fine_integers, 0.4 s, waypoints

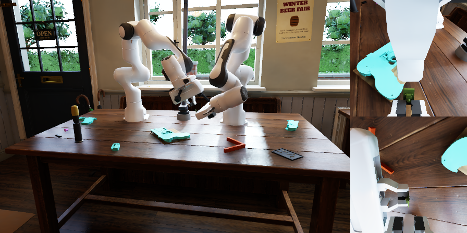R 418 124 206, -1 48 -88, -37 -81 -44, 12. L 423 163 159, -38 -81 -45, -93 33 19, 6. Camera 1712 312 474, -95 -21 -25, -21 98 -2
41815,12359,20639,-25998,5031,1370,1236,42341,16252,15904,12996,-16282,5727,590

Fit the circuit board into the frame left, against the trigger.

41878,13835,18006,-26160,5065,1327,1236,42340,16254,15906,12992,-16278,5730,680
